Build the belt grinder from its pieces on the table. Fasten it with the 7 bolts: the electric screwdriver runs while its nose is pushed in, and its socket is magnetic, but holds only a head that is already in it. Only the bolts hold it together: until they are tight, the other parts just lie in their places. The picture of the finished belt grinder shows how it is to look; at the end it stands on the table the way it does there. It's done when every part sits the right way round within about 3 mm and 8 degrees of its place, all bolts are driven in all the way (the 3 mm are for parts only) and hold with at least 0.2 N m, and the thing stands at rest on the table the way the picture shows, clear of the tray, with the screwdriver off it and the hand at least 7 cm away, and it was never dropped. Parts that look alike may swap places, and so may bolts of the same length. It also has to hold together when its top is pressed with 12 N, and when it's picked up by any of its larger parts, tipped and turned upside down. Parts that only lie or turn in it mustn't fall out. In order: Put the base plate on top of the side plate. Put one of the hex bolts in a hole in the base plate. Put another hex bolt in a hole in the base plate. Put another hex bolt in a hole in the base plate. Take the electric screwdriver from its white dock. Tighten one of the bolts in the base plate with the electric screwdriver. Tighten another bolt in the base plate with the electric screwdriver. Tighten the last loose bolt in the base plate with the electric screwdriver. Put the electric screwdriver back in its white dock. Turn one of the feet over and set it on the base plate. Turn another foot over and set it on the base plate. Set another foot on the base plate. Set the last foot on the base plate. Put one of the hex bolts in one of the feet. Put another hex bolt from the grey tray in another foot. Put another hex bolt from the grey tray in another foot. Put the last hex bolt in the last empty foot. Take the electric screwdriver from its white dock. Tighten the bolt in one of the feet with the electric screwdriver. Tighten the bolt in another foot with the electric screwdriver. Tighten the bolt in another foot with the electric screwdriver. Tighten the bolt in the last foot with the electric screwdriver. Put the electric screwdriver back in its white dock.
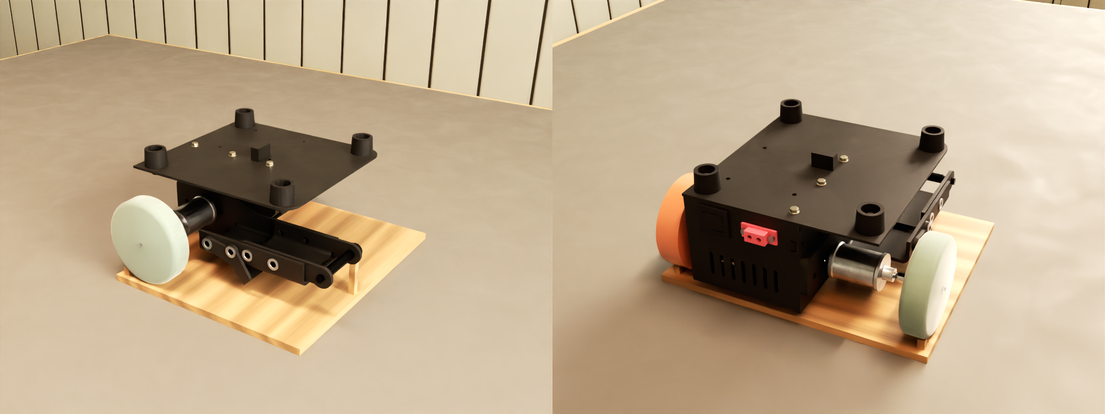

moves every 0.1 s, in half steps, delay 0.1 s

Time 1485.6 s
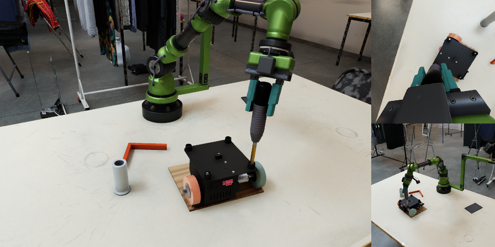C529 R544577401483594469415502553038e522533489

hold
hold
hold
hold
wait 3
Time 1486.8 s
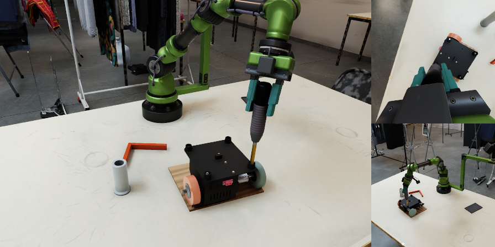C529 R544577401483594469415502553038e522533489

hold
hold
hold
hold
hold
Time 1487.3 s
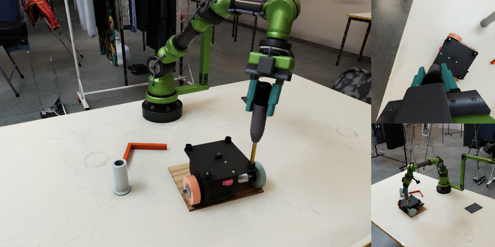C529 R544577401483594469415502553038e522533489

hold
hold
hold
hold
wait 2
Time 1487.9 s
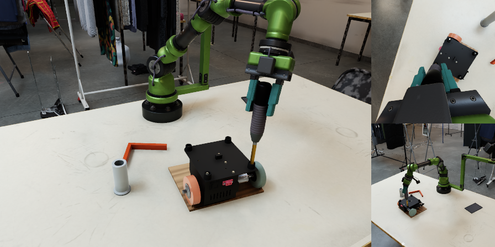C529 R544577401483594469415502553038e522533489

hold
hold
hold
hold
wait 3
